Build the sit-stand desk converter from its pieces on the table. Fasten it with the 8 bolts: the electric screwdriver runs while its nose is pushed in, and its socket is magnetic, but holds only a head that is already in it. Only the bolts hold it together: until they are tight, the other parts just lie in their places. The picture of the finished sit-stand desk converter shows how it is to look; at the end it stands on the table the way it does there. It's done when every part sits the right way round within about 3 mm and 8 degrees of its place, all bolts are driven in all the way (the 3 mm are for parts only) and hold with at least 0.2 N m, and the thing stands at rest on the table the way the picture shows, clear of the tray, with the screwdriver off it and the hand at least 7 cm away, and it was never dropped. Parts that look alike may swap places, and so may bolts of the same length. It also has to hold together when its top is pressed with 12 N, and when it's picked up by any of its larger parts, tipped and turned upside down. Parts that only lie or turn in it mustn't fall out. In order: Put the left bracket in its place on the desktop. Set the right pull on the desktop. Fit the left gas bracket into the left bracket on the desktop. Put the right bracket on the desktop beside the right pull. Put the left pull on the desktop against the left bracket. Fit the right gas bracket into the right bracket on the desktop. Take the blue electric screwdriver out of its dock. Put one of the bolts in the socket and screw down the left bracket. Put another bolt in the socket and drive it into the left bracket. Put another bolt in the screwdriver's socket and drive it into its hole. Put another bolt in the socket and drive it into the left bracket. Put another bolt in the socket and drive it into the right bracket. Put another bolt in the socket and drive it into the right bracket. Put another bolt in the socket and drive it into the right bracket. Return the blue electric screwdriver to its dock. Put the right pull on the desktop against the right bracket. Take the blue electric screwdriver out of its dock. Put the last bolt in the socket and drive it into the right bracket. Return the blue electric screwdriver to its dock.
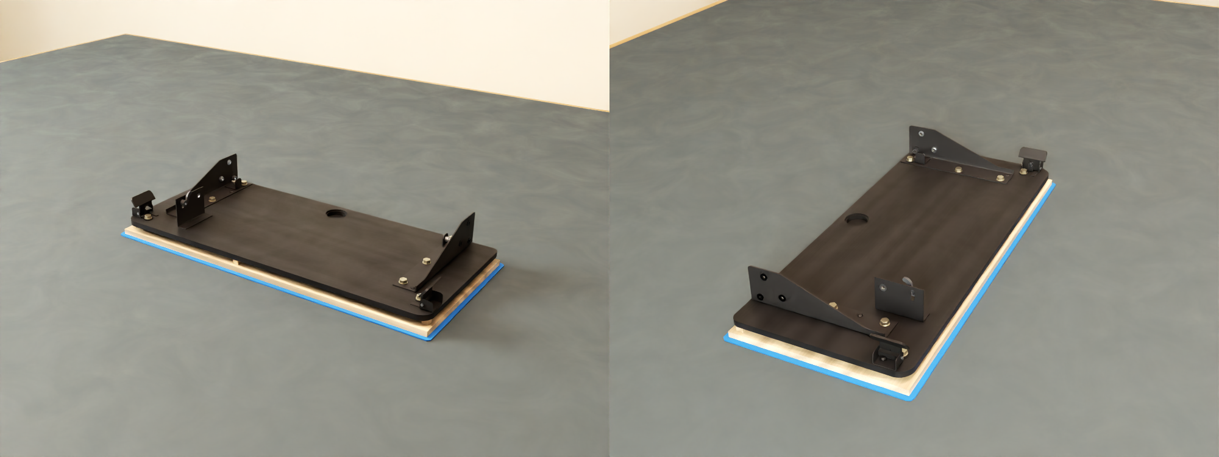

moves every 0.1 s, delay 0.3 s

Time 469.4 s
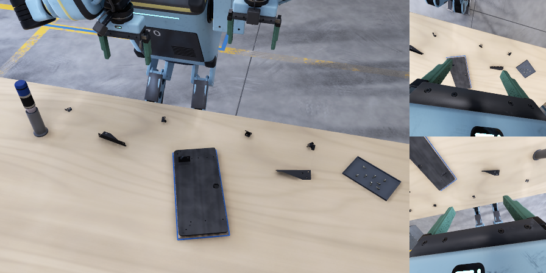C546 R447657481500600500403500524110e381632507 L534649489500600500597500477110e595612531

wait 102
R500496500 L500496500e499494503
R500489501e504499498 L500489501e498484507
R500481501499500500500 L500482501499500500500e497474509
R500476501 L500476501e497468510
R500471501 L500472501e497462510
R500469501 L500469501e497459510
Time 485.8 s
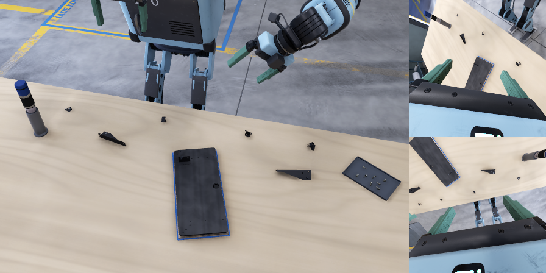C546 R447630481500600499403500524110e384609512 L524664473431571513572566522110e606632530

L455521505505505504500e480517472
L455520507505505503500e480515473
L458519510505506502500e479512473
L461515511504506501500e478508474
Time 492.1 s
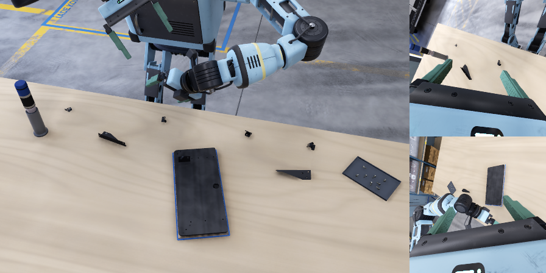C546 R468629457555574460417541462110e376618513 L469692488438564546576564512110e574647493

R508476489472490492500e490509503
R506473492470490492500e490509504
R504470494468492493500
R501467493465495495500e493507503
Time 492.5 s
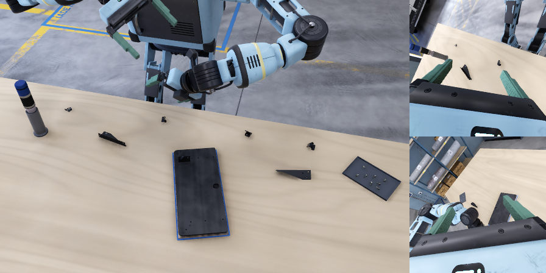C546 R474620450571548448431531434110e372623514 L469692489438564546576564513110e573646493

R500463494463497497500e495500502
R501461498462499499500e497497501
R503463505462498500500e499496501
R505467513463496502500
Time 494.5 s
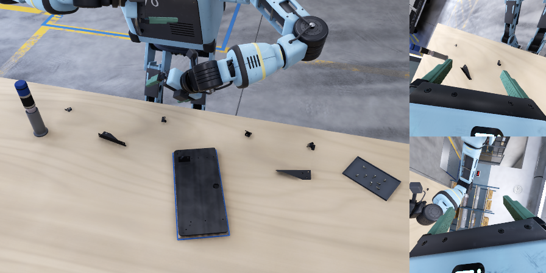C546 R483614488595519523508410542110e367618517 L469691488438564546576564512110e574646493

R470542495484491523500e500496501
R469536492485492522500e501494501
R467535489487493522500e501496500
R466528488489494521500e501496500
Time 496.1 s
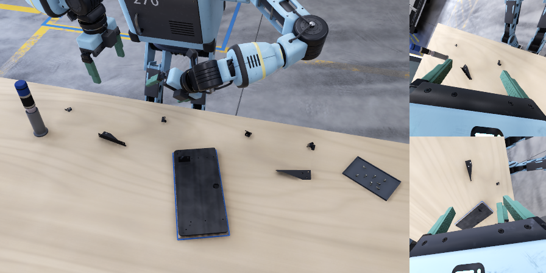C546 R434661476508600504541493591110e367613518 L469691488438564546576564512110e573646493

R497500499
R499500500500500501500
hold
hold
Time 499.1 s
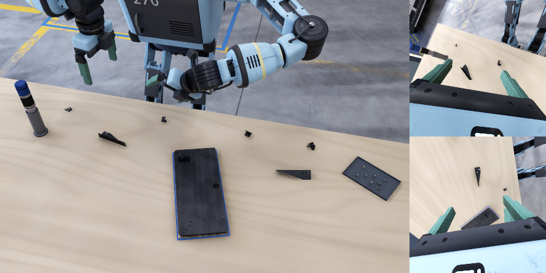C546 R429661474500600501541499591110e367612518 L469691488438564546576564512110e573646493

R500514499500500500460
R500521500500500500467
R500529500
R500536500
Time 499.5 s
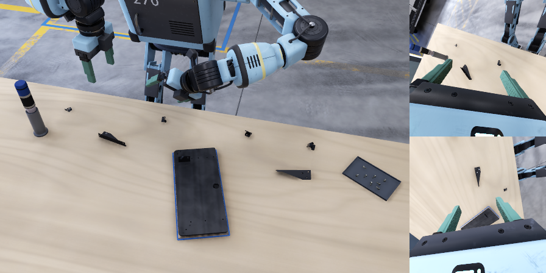C546 R429663474499600501541499591073e367613518 L469691488438564546576564512110e573646493

R500541500
R500543500
R500544499
R500545499
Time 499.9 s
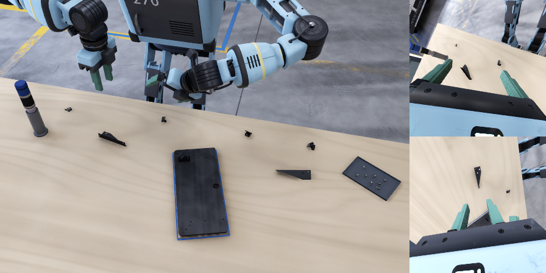C546 R429675474499600502541499591040e366620517 L469691488438564546576564512110e573646493

R501544500
R501543500
R500542500
R500541501
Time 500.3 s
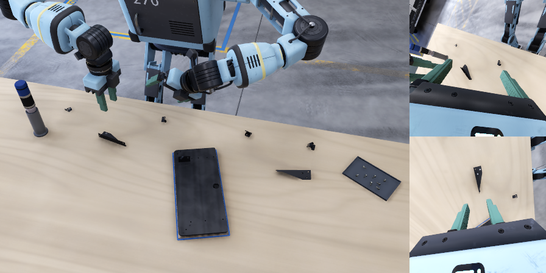C546 R429697473499600502541499591040e367633516 L469691488438564546576564512110e573646493

R500536501499500499500
R500528500
R500520500
R500513501
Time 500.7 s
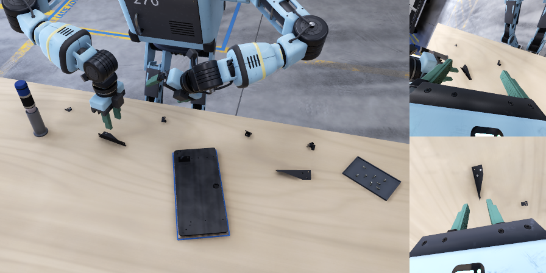C546 R429713474499600502541499591040e368640517 L469691488438564546576564512110e573646493

R499507501
hold
hold
hold
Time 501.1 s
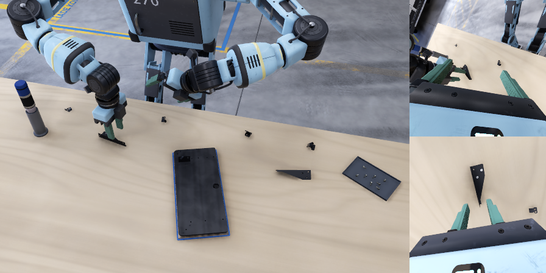C546 R429723474500600501541499591040e369646517 L469691488438564546576564512110e573646493

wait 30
R500502500500500500482
R501504500
R501508500501500500500
R500511500
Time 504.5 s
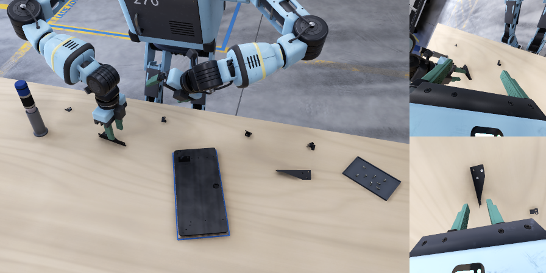C546 R429724474500600501541499591040e369646517 L469691488438564546576564512110e573646493

R499514501e503504499
R499516501500501500500
R500515500
R501512500
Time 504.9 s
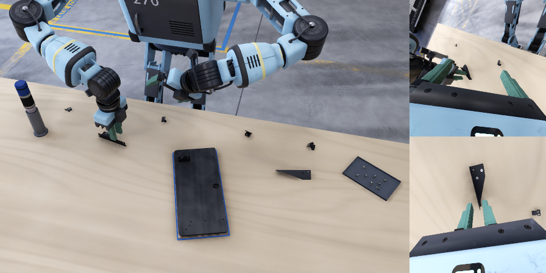C546 R429727474500600502541498591022e370648517 L469691488438564546576564512110e573646493

R501509500
R500506500
R499503500
hold
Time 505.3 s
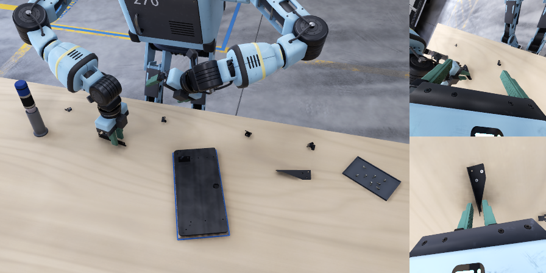C546 R429734474500600502542498591022e372651517 L469691488438564546576564512110e573646493

hold
hold
hold
hold
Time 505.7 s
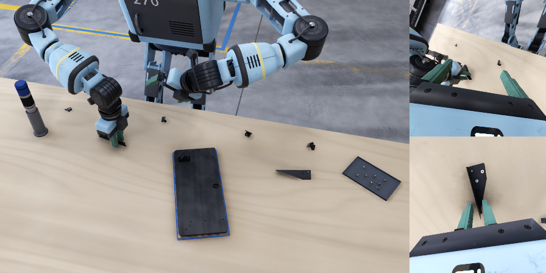C546 R429735474500600502542498591022e372651517 L469691488438564546576564512110e573646493

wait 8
R500500500500500500496
hold
R500500500500500500496
hold
R500500500500500500496
hold
R500500500500500500497
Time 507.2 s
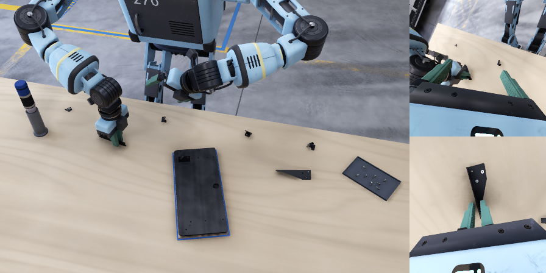C546 R429735474500600502542498591014e372651517 L469691488438564546576564512110e573646493

hold
R500500500500500500497
hold
hold
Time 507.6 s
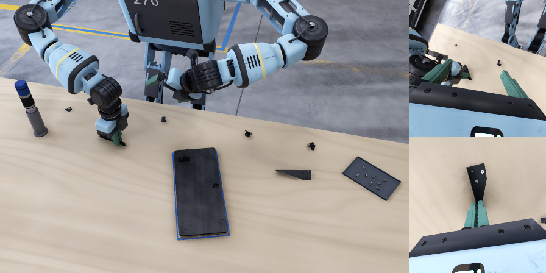C546 R429735474500600502542498591003e372651517 L469691488438564546576564512110e573646493

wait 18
L500500500500500500460
R500499500 L499501501500500500460
R500497500 L497503502500500500460
R500493500 L494506505
R501489500 L491508507
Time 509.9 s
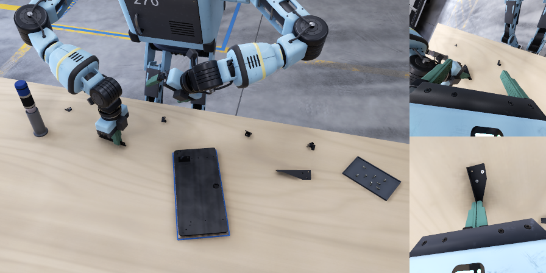C546 R429735474500600502542498591000e372651517 L469691488438564546576564512110e573646493

R501485501501503499500 L488511509500500500460
R502481503501506497500 L486514511500500500460
R504478505502511494500 L484516512500500500460
R506478508503515492500 L485516512
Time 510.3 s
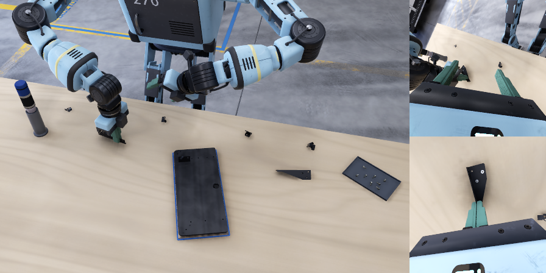C546 R429731474500600502542498591000e371650517 L466694491439564546576564513077e572647492

R508481510504520490500 L487513510
R510484512506524488500 L489511508
R510489513508525487500 L492509506
R509494513509524487500 L495505504
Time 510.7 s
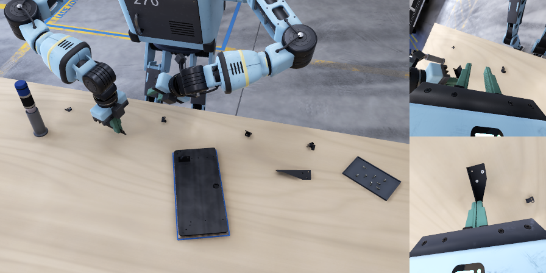C546 R432722477511599504558490581000e367647519 L459701496439564546576564512030e567651490

R509499513510524488500 L498503501
R510502513511524488500 L499501500
R510502513512523488500e488512513 L500500500
R509502512514522488500 Le501497498
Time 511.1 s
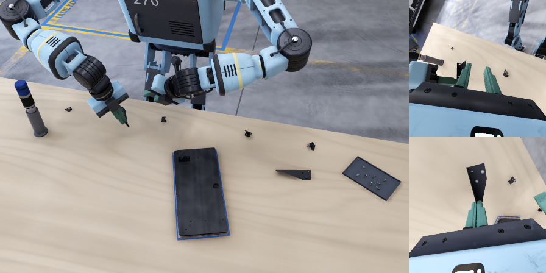C546 R436717482532594507580469552000e359650524 L456704498439564546576564512030e564654490

R509501512515522488500
R510499513516522489500
R510497513517520489500
R510495513518519489500
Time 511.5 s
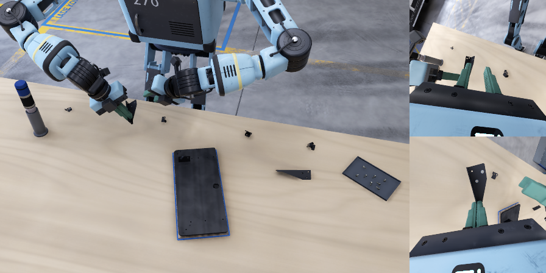C546 R440718488552585511584447513000e354655530 L456705498439564546576564512030e564654489

R508495511517517490500
R507495509514513492500
R505496506510510494500
R503498504507506496500
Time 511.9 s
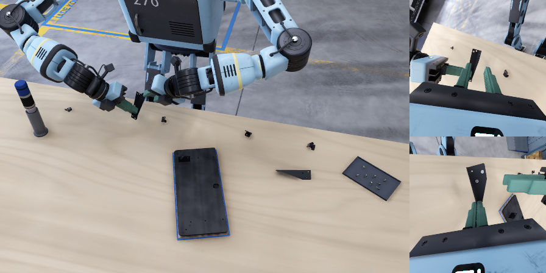C546 R445717494568572512572436473000e351661537 L456705498439564546576564512030e564653489

R501499503504503497500
hold
hold
hold
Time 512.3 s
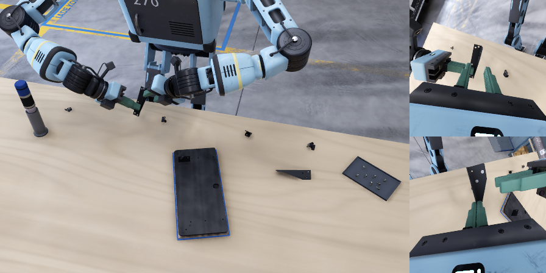C546 R446715496576564512561436454000e349664541 L456705498439564546576564512030e564653489

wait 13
L499501500500500500495
L498502501
L497503502500499500495
L495505503
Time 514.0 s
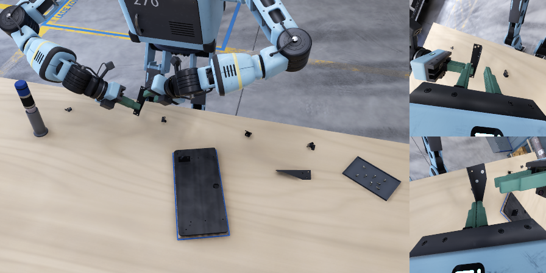C546 R446715496576563512561435454000e349664541 L456705498439564546576564512028e563654489

L493508505500499501496
L491509506
L490508506
L492507505
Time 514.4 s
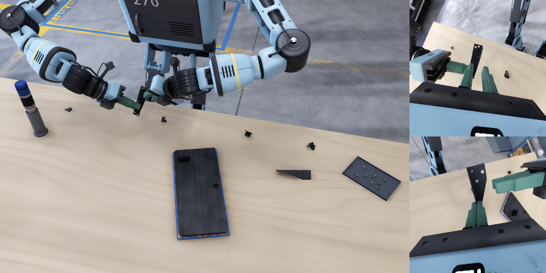C546 R446715496576563512561435454000e349664541 L455706499438564546576564513020e563654489

L495506504
L497504502
L499502501
hold
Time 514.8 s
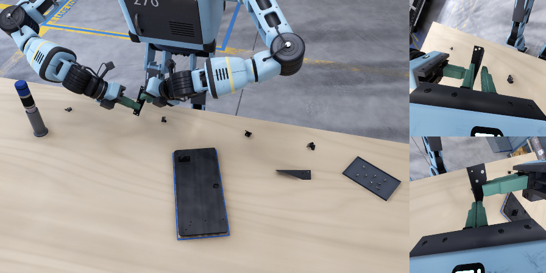C546 R446715496576563512561435454000e349664541 L451710502437564545575564514016e559657489

L500500500
L500500500500500500495
hold
L500500500500500500496
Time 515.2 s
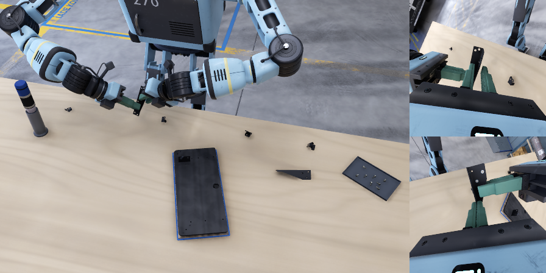C546 R446715496576563512561435454000e349664541 L450711502437564545575564514016e559658489

L500500500500500500497
L500500500500500500497
hold
R501500500 L500500500500500500497
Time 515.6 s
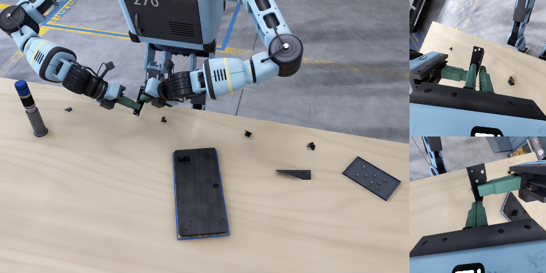C546 R446715496576563512561435454000e349664541 L450711502437564545575564514006e559658489

hold
hold
hold
hold
